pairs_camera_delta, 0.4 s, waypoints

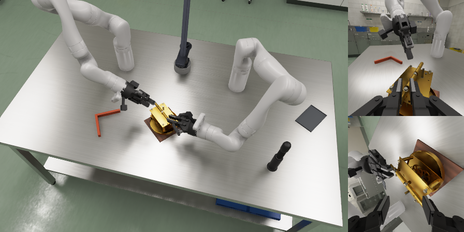R -123 -63 1348, 80 46 39, -49 12 86, 60. L -7 16 1330, -85 -31 42, 49 -74 46, 13. Camera 1235, -1 -56 -83

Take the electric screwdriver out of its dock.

R: position x=+0 y=+0 z=+0 | L: position x=+3 y=-10 z=-17 rotation rx=-0.5 ry=+0.4 rz=-0.2 grip=+40
